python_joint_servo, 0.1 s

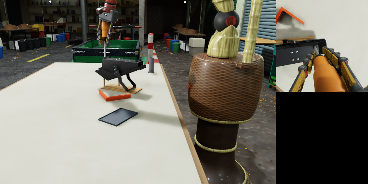R joints -3 18 22 87 -9 41 125, 689 11 264, 23 -9 -97, 87 -42 24, 38. Torso joints 215. Base. Camera 459 1287 400, 3 -95 -31, -100 -3 1
arm.servo_j([-0.050, 0.314, 0.377, 1.518, -0.148, 0.715, 2.174])
arm.gripper.move(0.038)
torso.move(0.215)
base.move(0.000, 0.000, 0.000)

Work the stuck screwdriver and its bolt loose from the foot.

arm.servo_j([-0.051, 0.311, 0.383, 1.537, -0.179, 0.697, 2.201])
arm.gripper.move(0.007)
torso.move(0.214)
